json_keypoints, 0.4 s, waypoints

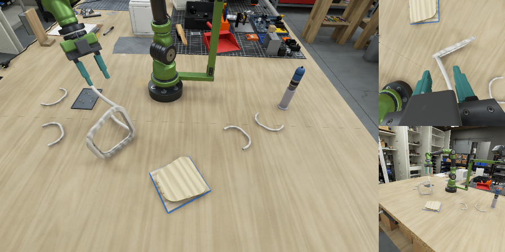R 293 -172 274, 26 31 -91, 62 -78 -9, 44. Camera 835 110 656, -68 1 -73, -2 100 3
{"arm": {"points": [261.5, -209.0, 383.9, 273.1, -147.1, 276.9, 312.7, -197.1, 271.4]}}

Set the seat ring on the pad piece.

{"arm": {"points": [227.2, -224.5, 320.9, 248.3, -155.3, 220.0, 299.3, -193.7, 224.6]}}
